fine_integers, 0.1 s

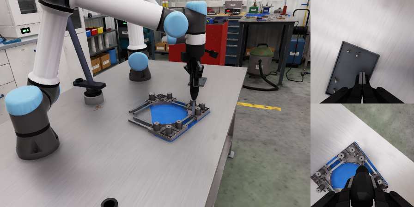R 548 0 948, 0 0 -100, 59 -80 0, 34. L 423 448 799, 4 -5 -100, -90 -44 -1, 0. Camera 791 -895 1283, -39 81 -43, 91 41 -4
54834,50,94754,-29788,-9825,11,3386,42266,44802,79875,26488,-16517,866,0

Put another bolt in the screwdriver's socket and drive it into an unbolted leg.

55015,84,94801,-31015,-4511,223,2461,42264,44792,79881,26489,-16518,866,20
